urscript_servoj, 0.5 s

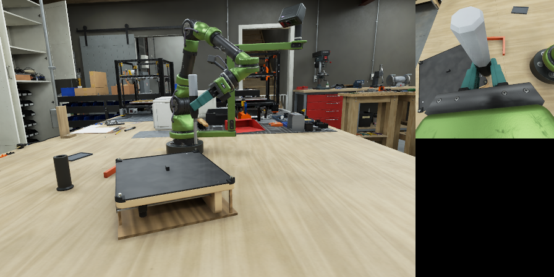R joints -41 15 3 110 -82 120 -81, 289 78 236, 7 -83 -56, -100 -9 0, 28. Camera 1141 149 301, -98 -4 -20, -3 100 -3
servoj([-0.7187, 0.2535, 0.0442, 1.9153, -1.4289, 2.0864, -1.4122])
rq_move(178)

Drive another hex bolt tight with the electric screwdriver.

servoj([-0.7019, 0.2959, 0.0344, 1.8761, -1.4326, 2.0615, -1.4135])
rq_move(254)
